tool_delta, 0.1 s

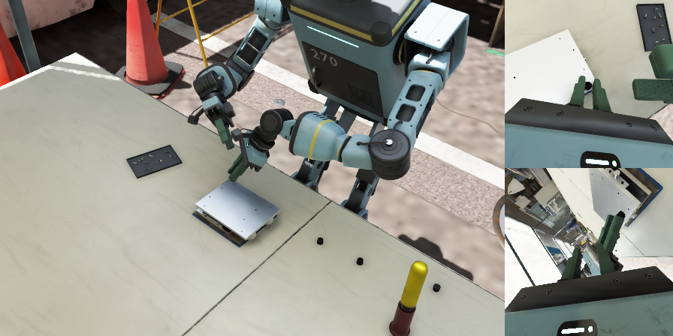R -66 972 1192, 29 29 -91, 33 86 38, 29. L -49 1053 1150, -57 82 -8, -15 -1 99, 15. Base. Camera 1136, 0 67 74, 100 0 0

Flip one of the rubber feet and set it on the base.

R500500500500500500499 L496501505500500501495
